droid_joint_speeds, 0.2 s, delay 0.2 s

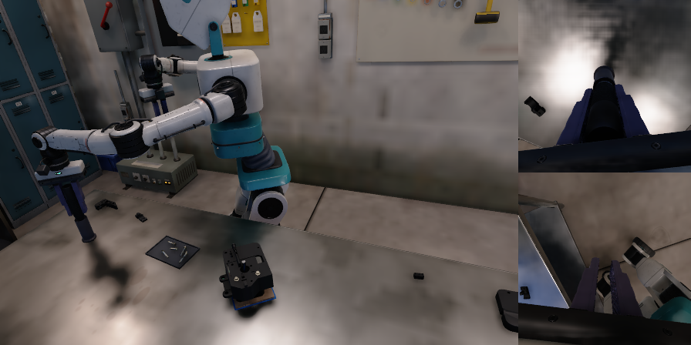R joints 90 41 -74 125 -81 103 -36, 340 -140 237, 0 1 -100, -86 -52 0, 18. L joints 83 30 -84 59 -97 89 -53, 601 259 121, 1 1 -100, 99 15 1, 32. Torso joints 356. Base. Camera 40 1220 703, -5 -87 -48, -99 11 -9

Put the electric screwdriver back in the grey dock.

[0.00, 0.00, 0.00, 0.01, 0.00, 0.00, 0.01, 0.86, 0.00, 0.01, 0.00, 0.02, 0.00, 0.00, 0.01, 0.56, 0.000, 0.000, 0.000, 0.00]
